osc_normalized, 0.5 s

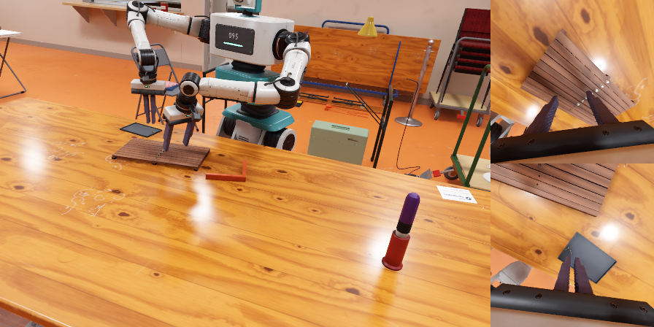R 409 -205 51, -5 -4 -100, 65 -76 0, 10. L 491 51 49, -6 -37 -93, 99 -17 0, 71. Base. Camera 1262 975 570, -71 -55 -44, -64 77 7

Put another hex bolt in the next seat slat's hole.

[0.013, 0.024, -0.029, 0.032, -0.011, 0.444, 0.78, 0.000, 0.000, 0.000, 0.000, 0.000, 0.000, -0.11, 0.000, 0.000, 0.000]
